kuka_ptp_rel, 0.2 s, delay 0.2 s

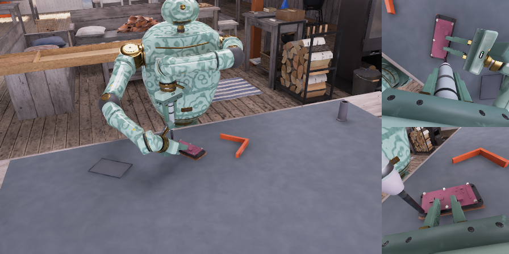R joints 79 27 -77 61 -85 108 -136, 514 -87 797, -53 68 -50, 79 62 1, 23. L joints 111 -9 -90 74 -118 110 85, 473 -121 919, -1 -1 -100, 61 -79 0, 31. Torso joints 209. Base. Camera 1671 -249 1503, -87 15 -47, 20 98 -5

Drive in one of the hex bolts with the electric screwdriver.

R: PTP_REL {A1 -0.01, A2 0.03, A3 0.01, A4 0.06, A5 0.00, A6 -0.02, A7 0.02}
L: PTP_REL {A1 -0.01, A2 0.01, A3 0.12, A4 0.83, A5 -0.06, A6 0.03, A7 0.81}
L: GRIP(21.4)
